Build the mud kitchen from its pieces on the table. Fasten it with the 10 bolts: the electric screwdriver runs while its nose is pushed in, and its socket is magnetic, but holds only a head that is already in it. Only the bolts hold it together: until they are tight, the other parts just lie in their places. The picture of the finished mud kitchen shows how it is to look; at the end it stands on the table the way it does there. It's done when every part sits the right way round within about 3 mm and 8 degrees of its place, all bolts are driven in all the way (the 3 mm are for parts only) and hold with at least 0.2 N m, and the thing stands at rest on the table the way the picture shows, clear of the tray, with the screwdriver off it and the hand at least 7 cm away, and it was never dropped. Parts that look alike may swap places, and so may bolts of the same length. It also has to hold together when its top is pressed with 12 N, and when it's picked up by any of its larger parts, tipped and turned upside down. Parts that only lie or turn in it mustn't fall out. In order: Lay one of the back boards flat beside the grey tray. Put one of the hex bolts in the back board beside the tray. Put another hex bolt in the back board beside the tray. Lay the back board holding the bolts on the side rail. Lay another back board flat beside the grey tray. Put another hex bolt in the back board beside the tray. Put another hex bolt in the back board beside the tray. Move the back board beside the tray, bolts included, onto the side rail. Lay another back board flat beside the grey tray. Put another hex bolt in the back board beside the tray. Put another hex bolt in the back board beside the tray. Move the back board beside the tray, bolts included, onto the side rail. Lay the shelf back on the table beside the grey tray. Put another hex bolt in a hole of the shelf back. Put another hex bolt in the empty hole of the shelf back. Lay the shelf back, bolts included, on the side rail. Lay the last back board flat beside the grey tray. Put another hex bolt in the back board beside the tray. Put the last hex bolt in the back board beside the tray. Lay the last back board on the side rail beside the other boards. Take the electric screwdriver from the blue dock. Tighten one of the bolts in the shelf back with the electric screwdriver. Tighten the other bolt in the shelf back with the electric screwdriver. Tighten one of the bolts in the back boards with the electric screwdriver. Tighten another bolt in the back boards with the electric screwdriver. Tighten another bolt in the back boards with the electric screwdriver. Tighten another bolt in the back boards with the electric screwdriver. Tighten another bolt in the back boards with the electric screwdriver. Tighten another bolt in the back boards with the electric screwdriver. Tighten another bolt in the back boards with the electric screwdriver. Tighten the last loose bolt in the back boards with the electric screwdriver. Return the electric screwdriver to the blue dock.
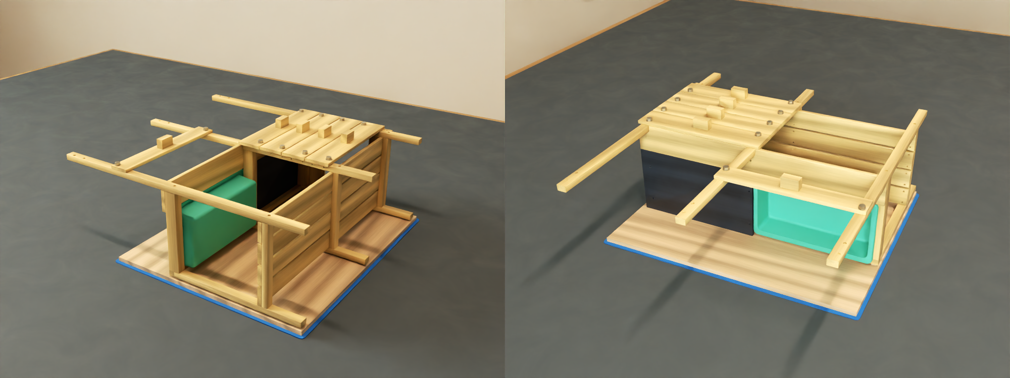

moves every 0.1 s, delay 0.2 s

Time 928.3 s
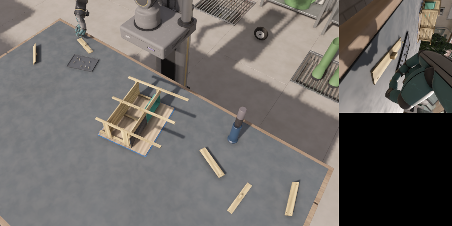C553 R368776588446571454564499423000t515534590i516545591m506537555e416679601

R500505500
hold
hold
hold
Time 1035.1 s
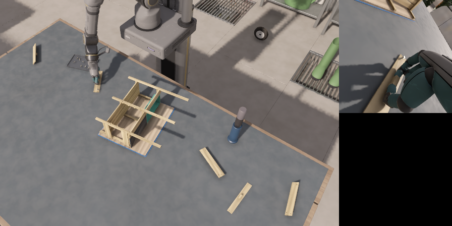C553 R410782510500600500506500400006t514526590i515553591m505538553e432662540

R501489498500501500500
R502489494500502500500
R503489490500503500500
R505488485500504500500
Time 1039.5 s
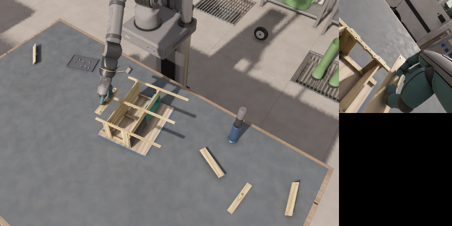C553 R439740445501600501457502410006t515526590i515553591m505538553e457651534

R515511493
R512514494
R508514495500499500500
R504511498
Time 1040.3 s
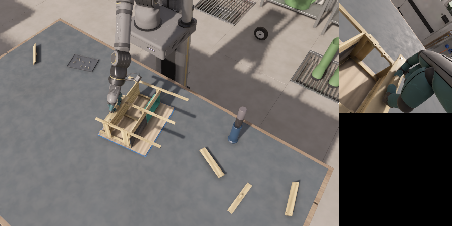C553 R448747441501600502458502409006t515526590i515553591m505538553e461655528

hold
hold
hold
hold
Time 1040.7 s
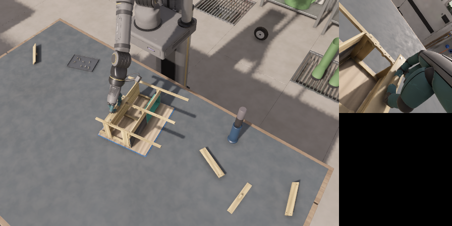C553 R448748441501600502458502409006t515526590i515553591m505538553e461655528

hold
hold
hold
hold
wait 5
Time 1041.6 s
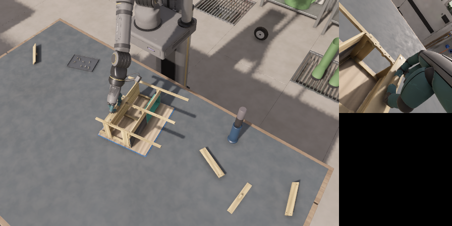C553 R448748441501600502458502409006t515526590i515553591m505538553e461655528

hold
hold
hold
hold
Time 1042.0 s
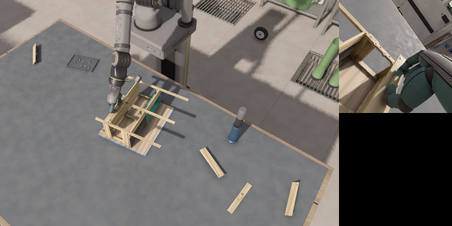C553 R448748441501600502458502409006t515526590i515553591m505538553e461655528

hold
hold
hold
hold
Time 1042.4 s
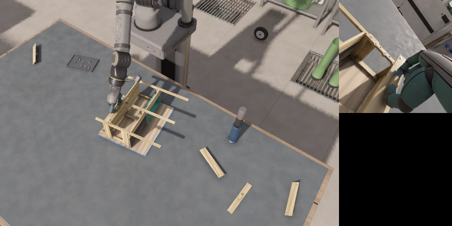C553 R448748441501600502458502409006t515526590i515553591m505538553e461655528

hold
hold
hold
R499501501
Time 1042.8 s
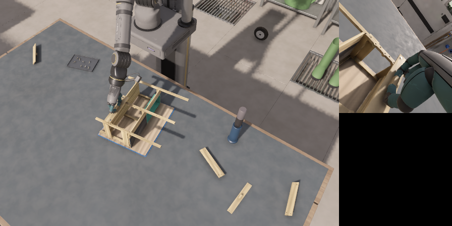C553 R448748441501600502458502409006t515526590i515553591m505538553e461655528

R499504500
R500507499
R500508497499500500500
R500507497
hold
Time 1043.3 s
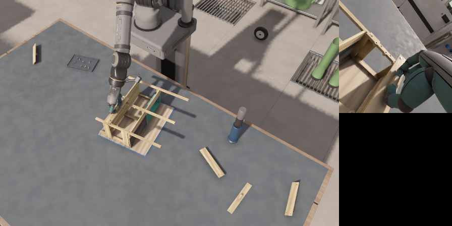C553 R447749441501600502458502409006t515526590i515553591m505538553e462656527

hold
hold
hold
hold
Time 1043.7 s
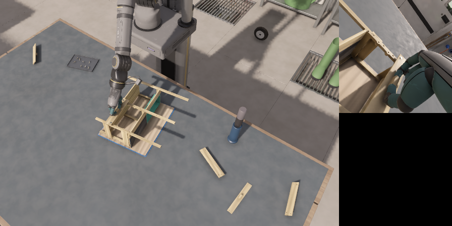C553 R448751440501600501458501409006t515526590i515553591m505538553e462657526

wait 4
Ri501496499
hold
Rt501505498
R500500500499499501500i501495498
R500501500
R500502501
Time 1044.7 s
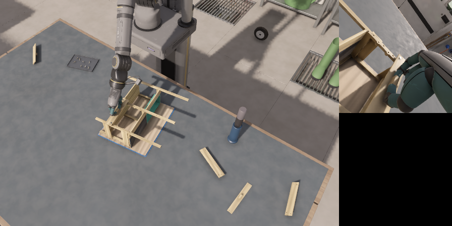C553 R448751440501600501458501409006t515527590i515553591m505538553e462657526

R499502501
R498502501
hold
R499501500
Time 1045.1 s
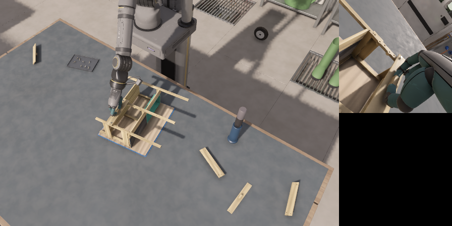C553 R448752440500600500458500409006t515527590i515553591m505538553e463657526

R500501500
hold
R499499501
hold
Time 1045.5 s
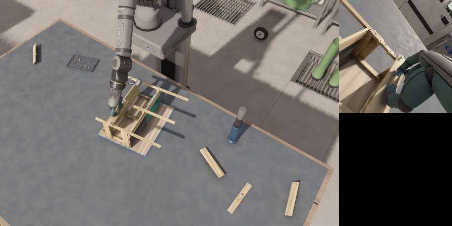C553 R448753440500600500458500409006t515527590i515553591m505538553e464658526

R498498502
R498499501
R498499501
R498500501
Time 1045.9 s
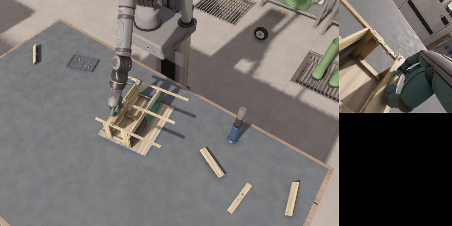C553 R448752440500600500458500409006t515527590i515553591m505538553e464658526

R498500502
hold
R498499501
hold
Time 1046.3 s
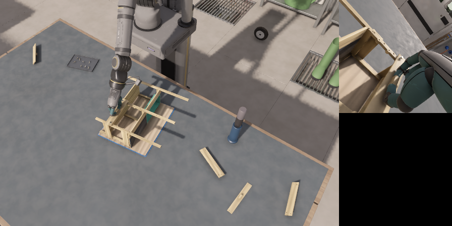C553 R447752440500600500458500409006t515527590i515552591m505538553e463657526

Rt500505498
Ri500495498
hold
Rt500506498
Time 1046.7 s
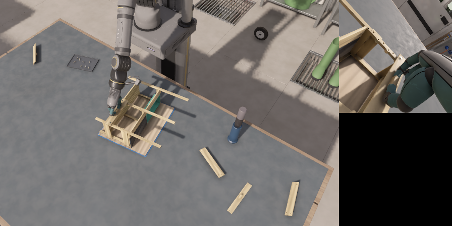C553 R447752440500600500458500409006t515527590i515552591m505538553e463657526

hold
hold
hold
hold
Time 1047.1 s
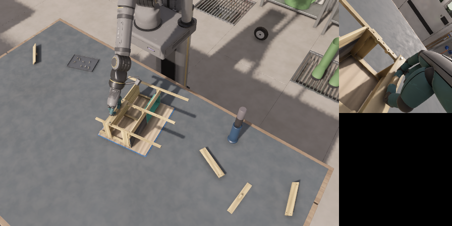C553 R447752440500600500458500409005t515527591i515552591m505538553e463657526

hold
hold
hold
hold
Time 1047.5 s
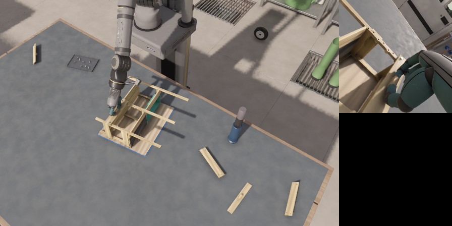C553 R447752440500600500458500409005t515527591i515552591m505538553e463657526

R500500501
R500501501
hold
R499501501500499499500
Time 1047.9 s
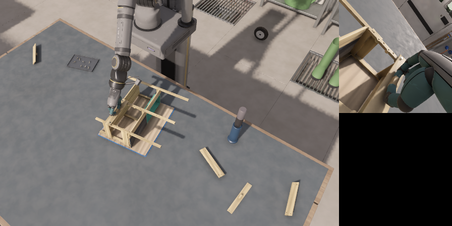C553 R447752441500600500458500409005t515527591i515552591m505538553e463657526

R499501501
R499501501
R500501500
R500501500
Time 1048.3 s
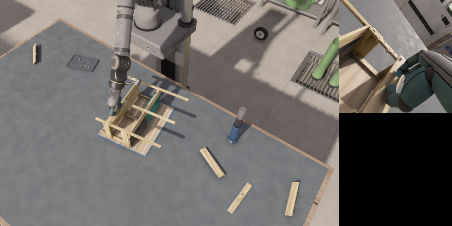C553 R447753441501600500459501409005t515527591i515552591m505538553e463657526

hold
R499500499
hold
hold
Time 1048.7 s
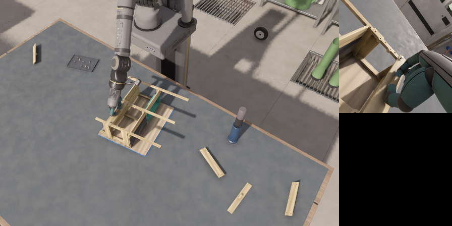C553 R447753441501600500459501409005t515527591i515552591m505538553e463658526

R499500499
R498500499
hold
hold
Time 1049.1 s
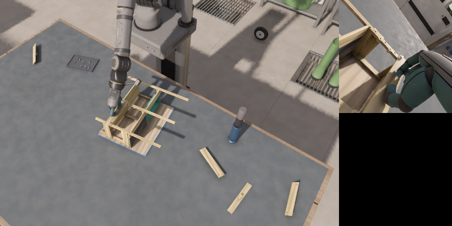C553 R447753441501600500459501409005t515527591i515552591m505538553e463658526

hold
R499500500
hold
Rt501506497
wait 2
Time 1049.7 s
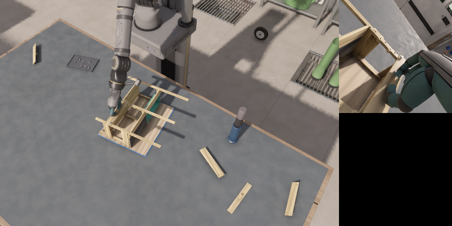C553 R447753440501600500459501409005t515527591i515552591m505538553e463658526

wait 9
Rt500504499i500497499
Rt500501500i500499500
Rt500499500i500501500
Rt500498500i500502500
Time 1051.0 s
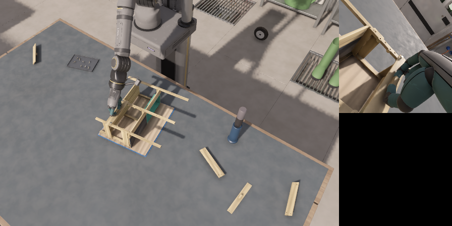C553 R447753440501600500459501409005t515527591i515552591m505538553e463658526

Rt500497500i500503500
Ri500503500
Rm500499504
Rm500500505
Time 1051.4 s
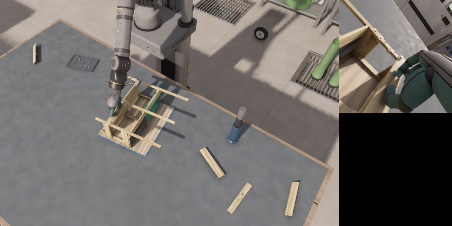C553 R447753440501600500459501409008t515525591i515553591m505538553e462658526

R500499500t499497500i499503500m500500506
R500498500m500500505
Rt499496500i499504500m500499504
R499498500t500497500m500499503
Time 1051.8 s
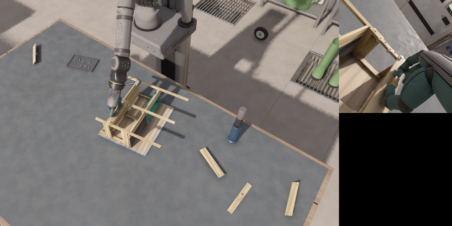C553 R447753440501600500459501409010t515524591i515555591m505537557e463658526

R499498500m500500502
R499496500
R499494501
R499490501
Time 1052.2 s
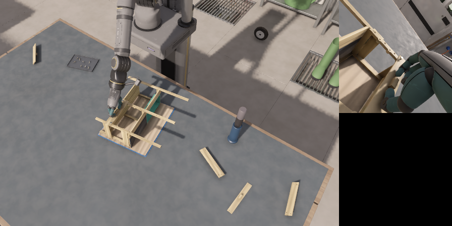C553 R447753440501600500459501409016t514519591i514559592m505536562e462658526

R499486503
R500480506
R502474511
R503468518
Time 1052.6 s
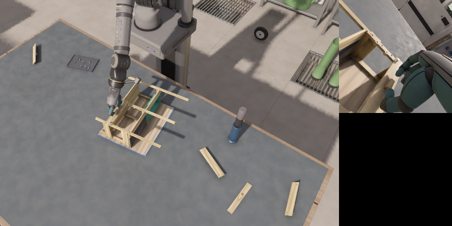C553 R447750440501600500459500409017t514519591i514560592m505537562e462656527

R504467521
R503473519
R502482513
R500491506
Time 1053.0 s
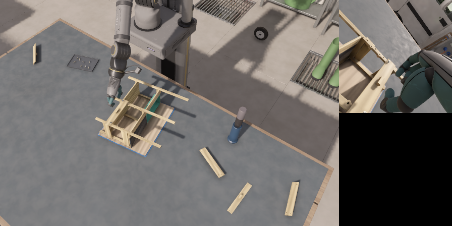C553 R448739446501600500459500409017t514519591i514560592m505537562e462649535

hold
hold
hold
hold
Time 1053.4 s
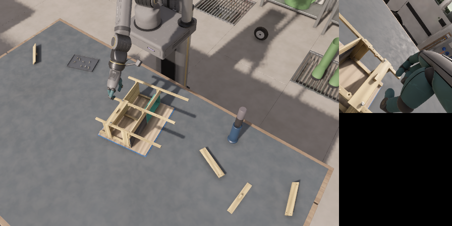C553 R448735449501600500459500409017t514519591i514560592m505537562e462646539

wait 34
Rt500498503i500503505m500500504
Rt500491510i500512511m499501517
Rt501479513i501523512m498519535
Rt501476510i503525507m498546538
Rt500481503i504516502m499546525
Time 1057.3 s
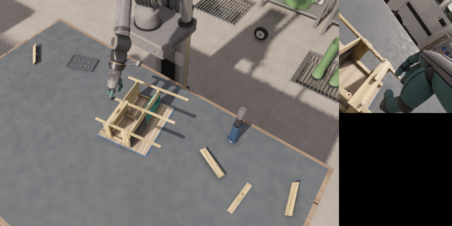C553 R448735449501600500459501409021t514516595i514564597m505536568e462646539

Rt498490500m500535508
Rt498495499i502501500m500517500
hold
hold
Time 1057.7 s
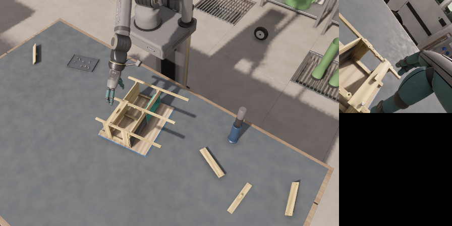C553 R448735449501600500459501409081t514492604i517589604m503582606e462646539

hold
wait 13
R498499501t500502501i500497501m500497500
R491500503501502500500t500503501i500498501m500499500
R482501505501503500500t500511503i500493502m500496500
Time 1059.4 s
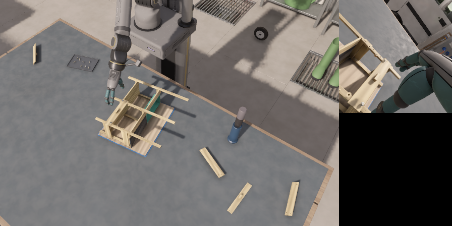C553 R448735449501600500459501409081t513490603i518589604m503590606e462646539

R466502507502505499500t500520503i499487503m500493500
R454502510502507498500t500521503i499486503m500491501
R446502512503508498500t500521501i500488501m500491500
R446501515503508499500i500493500
